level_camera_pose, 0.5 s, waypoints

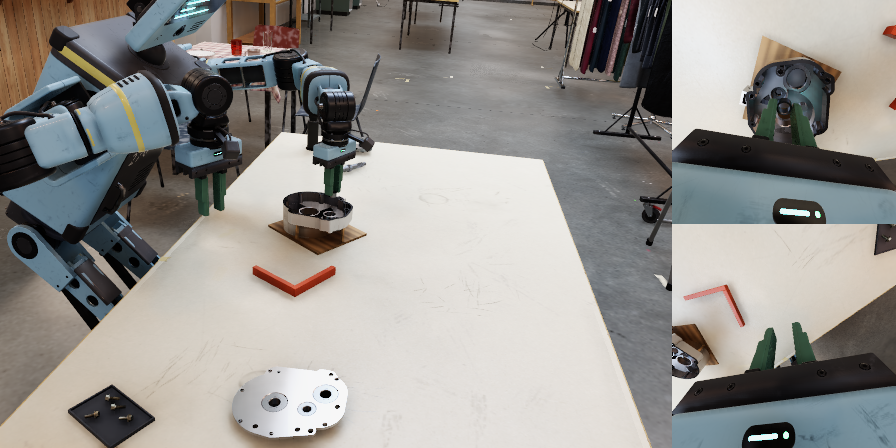R -204 449 974, -1 100 0, -65 -1 -76, 24. L 20 561 1349, 0 100 1, -62 0 -78, 20. Base. Camera 1446, 2 44 90, 100 -5 0
R449612494499600500435499424024 L505640587500600501438500422020 B500500500

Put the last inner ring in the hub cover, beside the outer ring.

L507652579500600501435501424000
